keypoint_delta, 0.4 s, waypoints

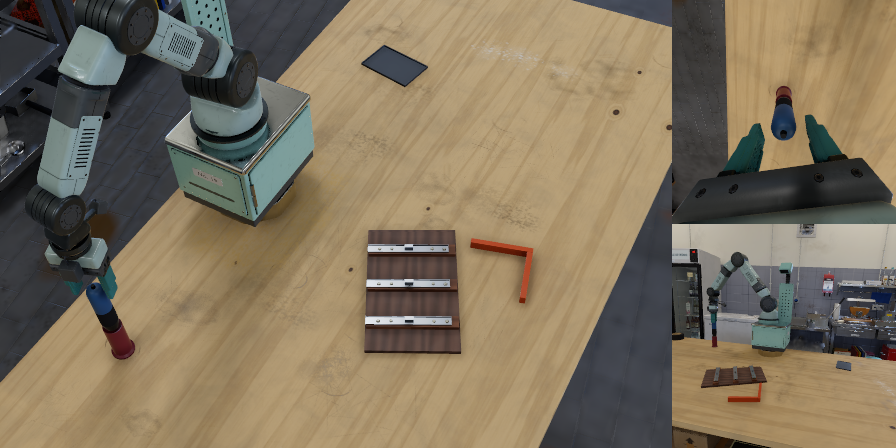R -524 1248 912, 0 100 0, 98 0 -18, 58. Camera 1465, -5 77 64, 100 6 0

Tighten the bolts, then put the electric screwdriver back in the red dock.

R499449500500501501500500501
